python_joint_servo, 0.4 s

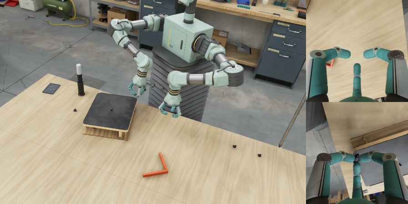R joints 96 6 -118 114 -131 80 -88, 412 16 104, 21 -1 -98, 98 -2 21, 13, tips 0 -14 132, 13 7 133, -12 7 133. L joints 108 64 -120 121 -116 89 -120, 402 330 173, 0 0 -100, -87 -50 0, 33, tips 0 25 133, 21 -12 132, -21 -12 132. Torso joints 375. Base. Camera 1262 1143 1162, -52 -59 -61, -79 61 8
right.servo_j([1.684, 0.101, -2.055, 1.994, -2.282, 1.392, -1.540])
right.gripper.move(0.013)
right.move_thumb(0.000, -0.014, 0.132)
right.move_index(0.013, 0.007, 0.133)
right.move_middle(-0.012, 0.007, 0.133)
left.servo_j([1.894, 1.110, -2.088, 2.119, -2.027, 1.548, -2.103])
left.gripper.move(0.033)
left.move_thumb(0.000, 0.025, 0.133)
left.move_index(0.021, -0.012, 0.132)
left.move_middle(-0.021, -0.012, 0.132)
torso.move(0.375)
base.move(0.000, 0.000, 0.000)

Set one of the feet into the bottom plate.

right.servo_j([1.637, 0.108, -2.068, 1.936, -2.244, 1.356, -1.593])
right.gripper.move(0.009)
right.move_thumb(0.000, -0.012, 0.131)
right.move_index(0.012, 0.005, 0.132)
right.move_middle(-0.011, 0.005, 0.132)
left.servo_j([1.894, 1.111, -2.088, 2.120, -2.027, 1.548, -2.103])
